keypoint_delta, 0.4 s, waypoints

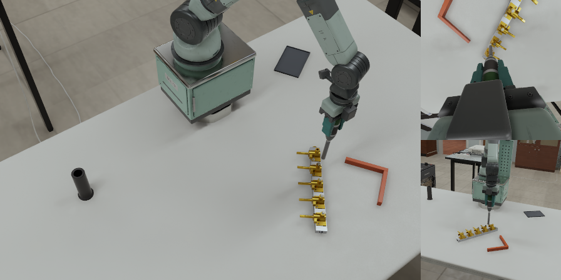R 340 1060 868, 0 100 0, -82 0 -57, 32. Camera 1276, 0 79 61, 100 0 0

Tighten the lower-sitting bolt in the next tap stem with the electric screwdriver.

R500521502491500495507500506
